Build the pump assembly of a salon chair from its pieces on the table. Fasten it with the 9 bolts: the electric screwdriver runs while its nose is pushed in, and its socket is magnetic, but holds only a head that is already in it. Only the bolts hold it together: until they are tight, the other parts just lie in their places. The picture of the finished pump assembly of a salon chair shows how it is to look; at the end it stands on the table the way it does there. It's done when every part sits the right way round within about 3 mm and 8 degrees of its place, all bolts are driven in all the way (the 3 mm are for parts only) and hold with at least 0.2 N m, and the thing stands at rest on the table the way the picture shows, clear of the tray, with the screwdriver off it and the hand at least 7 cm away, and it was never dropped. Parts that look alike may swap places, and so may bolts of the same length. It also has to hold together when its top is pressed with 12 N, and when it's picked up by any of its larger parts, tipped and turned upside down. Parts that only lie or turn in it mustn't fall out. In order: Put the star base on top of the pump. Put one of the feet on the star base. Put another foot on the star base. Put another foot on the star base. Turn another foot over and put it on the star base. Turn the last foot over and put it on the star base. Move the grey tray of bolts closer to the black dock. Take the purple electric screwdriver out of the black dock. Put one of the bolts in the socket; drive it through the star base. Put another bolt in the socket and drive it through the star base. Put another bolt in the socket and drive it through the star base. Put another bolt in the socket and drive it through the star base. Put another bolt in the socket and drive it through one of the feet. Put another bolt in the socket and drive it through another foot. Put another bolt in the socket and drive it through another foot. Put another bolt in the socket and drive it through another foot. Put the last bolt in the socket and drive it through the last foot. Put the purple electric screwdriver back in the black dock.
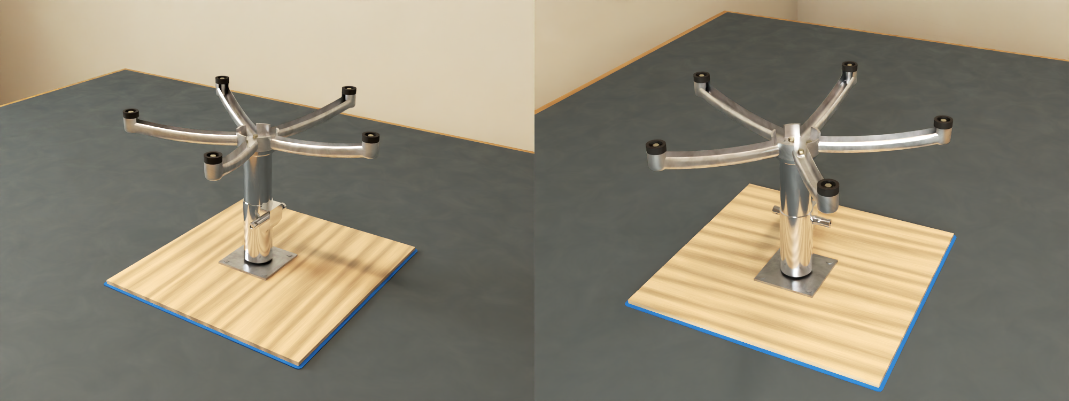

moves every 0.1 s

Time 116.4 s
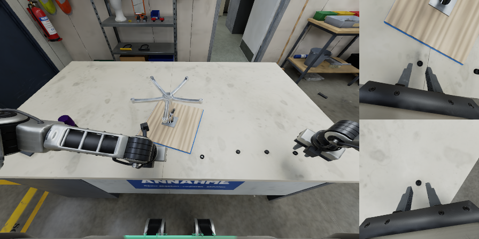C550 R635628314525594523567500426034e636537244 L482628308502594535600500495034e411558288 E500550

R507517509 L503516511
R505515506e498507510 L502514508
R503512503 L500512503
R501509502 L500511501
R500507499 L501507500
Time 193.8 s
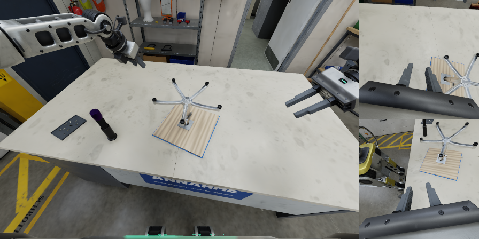C550 R589571320429571495492500600034e633542251 L461572389525582552590500456032e413523297 E500550

R491500507500498500500 L485500496500497500500 B496500558
R491499506500498499500e496503511 L486500496 B496500563
R492500507500497500500 L486500496500498500500 B496499567
R493500506 L488500496500498500500 B496499570
R494500504500499500500 L490500497500498500500 B496500574
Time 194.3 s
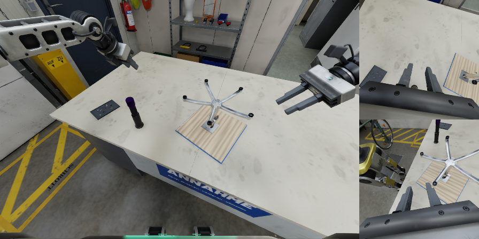C550 R585572324430571491488500599034e631546258 L453573387523582553592500460032e408523293 E500550

R494500504500499500500 L491500497500498500500 B496500577
R493500504500498500500 L490500497 B495500579
R495500503 L493500497500499500500 B495500581
R497500502 L495499497 B495499582
R498500502501499500500 L496500498500499500500 B495499583
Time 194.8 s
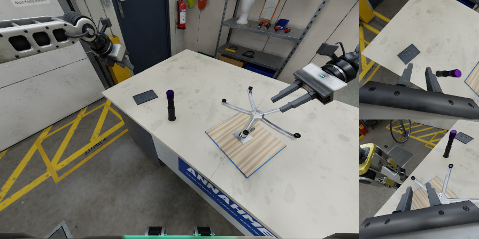C550 R582572325430571490486500599034e629547261 L449573385522582554593500463032e405523291 E500550

R498500501 L498500499 B495500583
Re501496500 B495500582
B495500581
R502499499 L502500501 B495499580
R502500499500501500500 L503500501 B495499578
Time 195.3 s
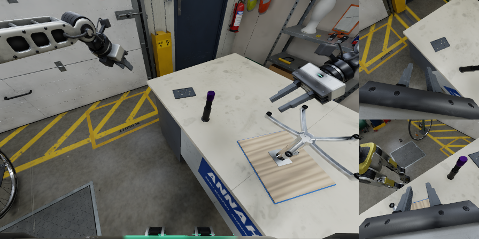C550 R582572326430571489485500599034e629547261 L448573385521582554593500463032e405523291 E500550

R503500498 L505500501499501500500 B495500575
R504500497500501500500 L506500502 B496500572
R505500497500502500500 L507500503500501500500 B496500568
R506500496 L509500503500502500500 B496500564
R506500495500502500500 L511500503 B496500560
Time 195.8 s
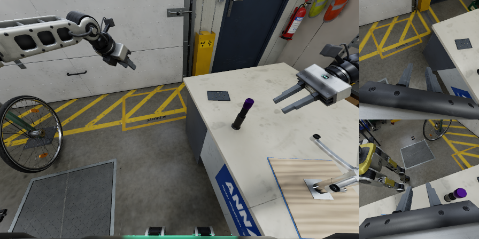C550 R584572324430571491487500599034e631545259 L452573387523582553592500461032e407523293 E500550

R507500495 L511500503500502500500 B497500555
R508500494500502500500 L512500504 B497500549
R509500494500503500500 L514500504500502500500 B497500543
R509500493500503500500 L515500503500503500500 B498499537
R509500492500502500500 L515500504500503500500 B498499532
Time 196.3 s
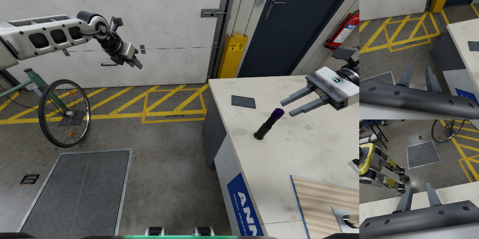C550 R588572321430571494492500600034e633542253 L459573389525582552590499457032e412524296 E500550

R510500493500502500500 L516500505500502501500 B498500525
R509500492500503500500 L517499504500503500500 B499501518
R509500491500503500500 L517499504501503500500 B500500511
R510500491500503500500 L517501504500503500500 B500500505
R511500492500503500500 L517501504500503500500 B507500501
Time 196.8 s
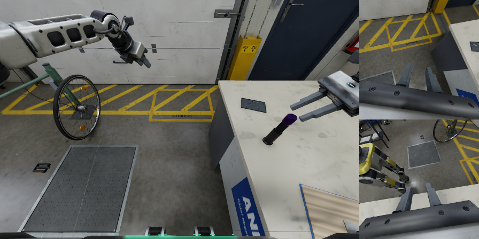C550 R593572316429571498497500600034e636536245 L468573391528582550588500452032e419525300 E500550

R508500493500502500500 L514500503500502500500 B519500500
R504501497 L508501504 B534500500
R502502500500501500500 L504503504 B546500500
B554500499
B557500499
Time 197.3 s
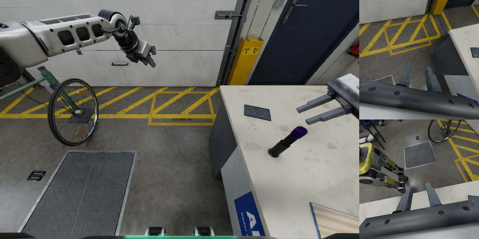C550 R596572314429571500500499600034e636532242 L472573392529582550587500451032e422525301 E500550

L500500500500501500500 B557500500
B553500500
B545500499
B533500499
R500499498500500500500 B518500500
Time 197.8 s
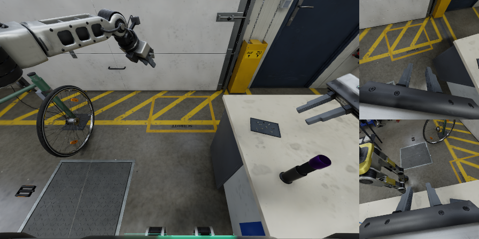C550 R596572314429571500500500600034e636532241 L472573392529582549586500450032e422525301 E500550

R500499498
hold
hold
hold
hold
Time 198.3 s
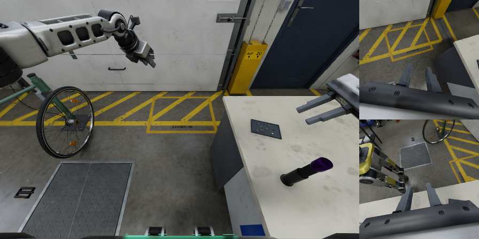C550 R596572314429571500500500600034e636533242 L472573392529582550587500450032e422525301 E500550

hold
hold
hold
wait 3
L501500500 B500500497
R502500498500501500500 L505500501500501500500 B501500491
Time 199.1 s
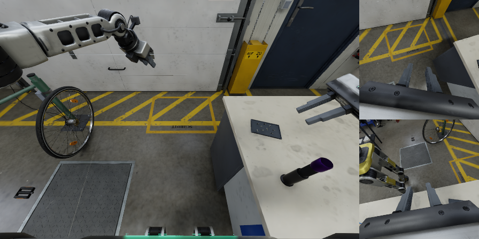C550 R596572314430571500500500600034e636533242 L472573392529582550587500450032e422525301 E500550

R507500494500502500500 L512500502500502500500 B502500482
R511500490500503500500 L519500503500503500500 B503500472
R512500488500504500500 L523500504500504500500 B504500463
R512500487500504500500 L523500504500504500500 B506500456
R511500488500503500500 L522500503500503500500 B507500449
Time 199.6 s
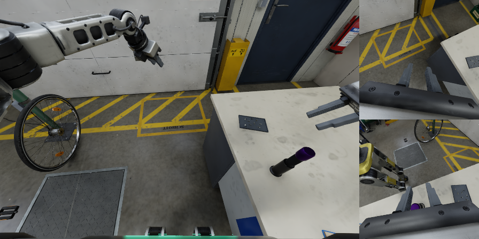C550 R601572309430571504506500600034e637523235 L482573394532582547583499445032e430526304 E500550

R510500488500503500500 L521500502500503500500 B507499441
R510500488500503500500 L520500502501503500500 B507499435
R509500489500503500500e498491489 L519499501501503500500 B508499430
R507500492500503500500 L515500501500503500500 B509500427
R505500494 L512500501500502500500 B509500423
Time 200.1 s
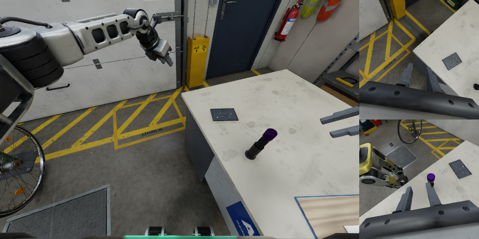C550 R606572303430571508512500599034e635516229 L493572395535582546580499440032e438527306 E500550

R504500494500501500500 L509500501 B509499421
R504500494500501500500 L508499500500501500500 B509499420
L505500500 B509499421
B509500422
L499500500 B509500424
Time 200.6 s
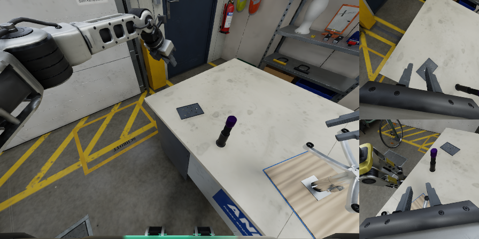C550 R608572301430571509513500599034e635513227 L496573395536582545579499439032e442527307 E500550

R498500502 L496499500 B509499427
R497500504500499500500 L493499500501499500500 B508499431
R496500506500498500500 L491500500 B508500437
R494500507500498500500 L487500499500498500500 B507500443
R492500509500498500500 L484500499500497500500 B506500450
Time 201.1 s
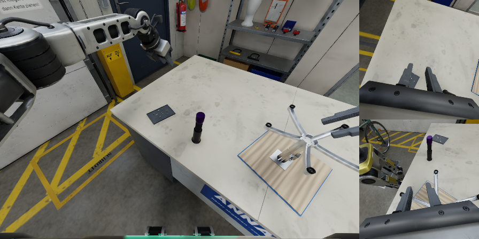C550 R606572303430571508511499599034e636516229 L492572395535582546580499440032e438527306 E500550

R492500510500497500500 L483500498500497500500 B505500458
R491500510500496500500 L481500498500497500500 B504500466
R490500511499497500500 L478500498500496500500 B503499474
R489500512500497500500 L478500497500496500500 B502499483
R488500513500496500500 L477500496500496500500 B501500493
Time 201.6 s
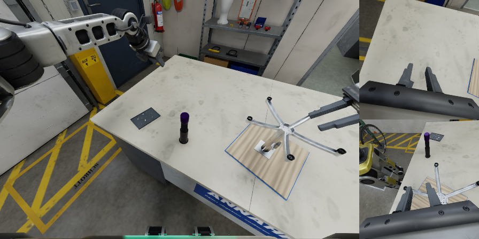C550 R600572309429571503505500600034e636524236 L481572393531582548584500446032e428526304 E500550

R487499513500496500500 L476500496500497500500
R488499511500497500500 L479500497500497500500
R494500506500498500500 L488500498
R499501503
L499500500
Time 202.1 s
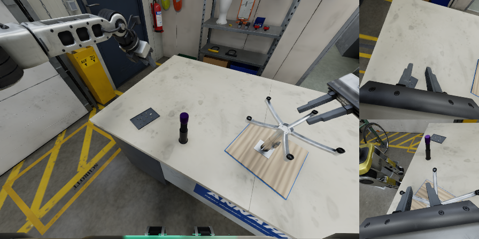C550 R596572314429571500500500600034e636532242 L473572392529582550586500449032e422525301 E500550

R499500500
hold
hold
hold
R500500500
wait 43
E491500
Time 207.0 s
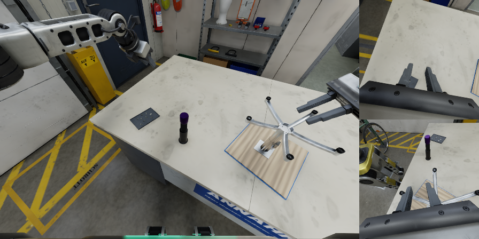C550 R596572314429571500500500600034e636532242 L472572392529582550586500450032e422525301 E500550

E470500
E444500
E431500
E440500
hold
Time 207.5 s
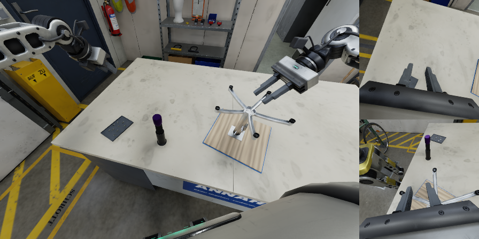C550 R569572335432571480472500596034e628532277 L429572376514582556597500475032e406525275 E484550

hold
hold
hold
hold
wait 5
L499503499500501500540
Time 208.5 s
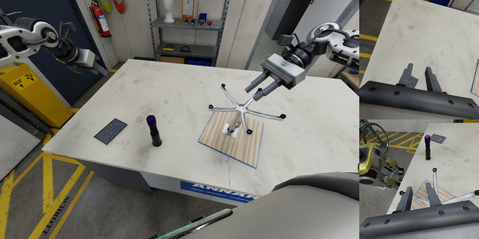C550 R566572337433571478469500595034e626532281 L424573374512582556598500478033e404525272 E482550

L497512495499502500540
L495522490498504501540
L493532485497506501538
L491539481497507501500
L491541480497507501500
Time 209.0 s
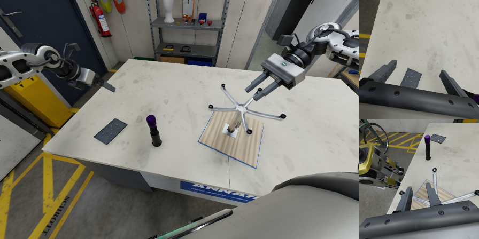C550 R566572337433571478469500595034e626532281 L421588366516584551595501469110e400532268 E482550

L491541480497507501500
L492541481497508501500
L491541481497508501500
L490540481497507501500
L491538483497507501500
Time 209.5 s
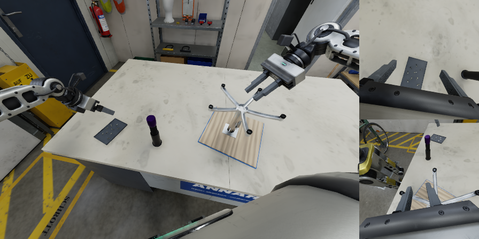C550 R566572337433571478469500595034e627532282 L416611356521587544590500456110e397542263 E482550

L494534487498505501500
L497530492499503500500
L498526496
L499521498500501500500
L500515500
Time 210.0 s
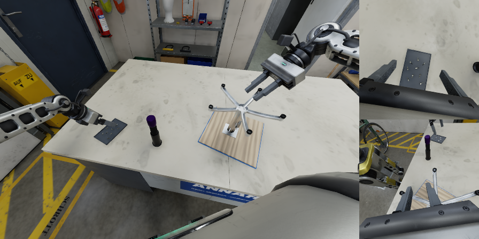C550 R566572337433571478469500595034e626532281 L414625352523588541587500451110e399550262 E482550

L500510501
hold
L500501500
hold
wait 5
L500507500
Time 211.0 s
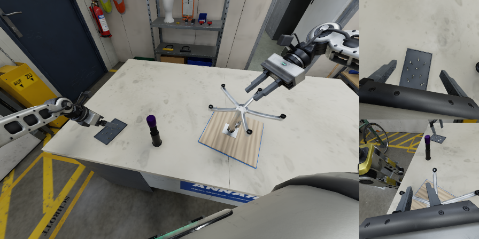C550 R566572337433571478469500595034e626532281 L414627352523588541587500451110e400552263 E482550

L500518500
L499524499
L499524499
L499521499
L500517500
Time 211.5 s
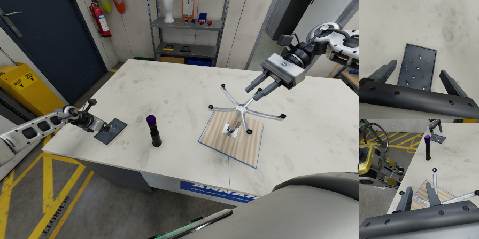C550 R566572337433571478469500595034e626532282 L414639352523588541587500451110e405559264 E482550

L500514500
L500512500
L499508500
hold
hold
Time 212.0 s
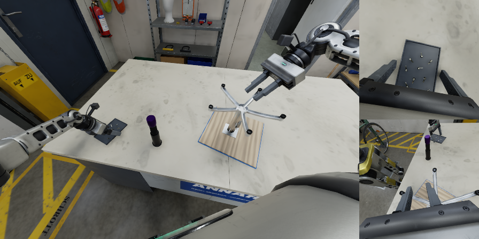C550 R566572337433571478469500595034e626532281 L414644352523588541587500451110e409562266 E482550

L500500500500499500460
L500500500500499500460
L500499500500500500460
L500499500500500500490
L500499500500500500490
L500499500500500500490
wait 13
L500498500
L500492500
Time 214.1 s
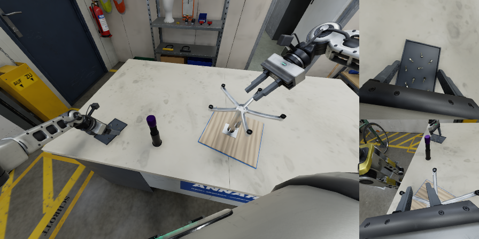C550 R566572337433571478469500595034e627532281 L414644352523588541588500452096e409562265 E482550

L501485499
L504481497501498500500
L510482492500497500500
L518488485500495500500
L523494480501492500500e483483491
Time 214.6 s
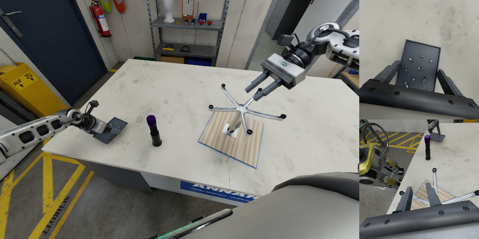C550 R566572337433571478469500595034e627532281 L418637348520588542590500456096e401556261 E482550

L527498475500491499500
L527497475500492499500
L527497475500492499500
L526497476500491499500
L525498478500492499500
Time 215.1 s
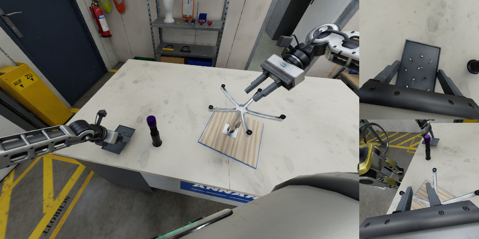C550 R566572337433571478469500595034e627532281 L433638335513588545596500472096e395552256 E482550

L522498481500493500500
L517499485500494500500
L512501489500496499500
L506504493
L503505496500499500500e502504502
